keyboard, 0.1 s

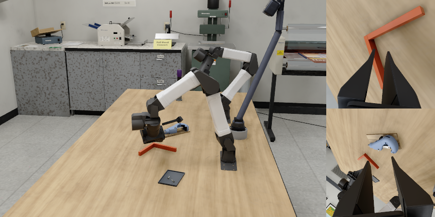R 161 482 1965, -46 79 -41, 76 59 28, 33. L -12 620 1510, -8 76 65, 29 64 -71, 19. Camera 693, 0 30 95, 100 0 0

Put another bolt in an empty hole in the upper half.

L> d1 f3 s23 k1 e3 j5
